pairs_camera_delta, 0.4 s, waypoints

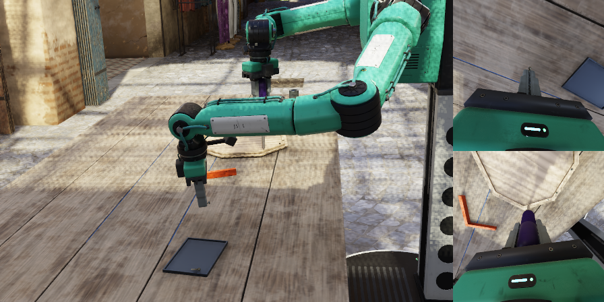R 110 -163 1789, 6 95 32, 81 -23 54, 33. L -59 120 1375, 14 90 42, 3 42 -91, 2. Base. Camera 589, -5 -95 -31

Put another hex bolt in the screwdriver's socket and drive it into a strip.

R: position x=-1 y=+3 z=+3 rotation rx=-0.3 ry=+0.0 rz=+0.2 grip=-10 | L: position x=+20 y=-33 z=+91 rotation rx=+4.4 ry=-7.3 rz=-8.7 grip=-2 | base forward=+0 left=+0 turn_left=+0.0
